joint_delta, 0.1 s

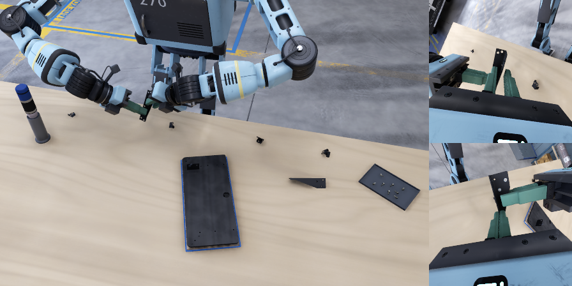R joints 80 37 -86 101 -71 52 56, 378 -16 91, -30 71 -64, 30 70 65, 0. L joints 86 39 -94 109 109 -44 62, 350 10 107, -29 -72 -63, -31 70 -65, 16. Torso joints 454. Base. Camera 1267 424 959, -67 -15 -72, -23 97 1

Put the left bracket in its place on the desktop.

L500500500500500500500495
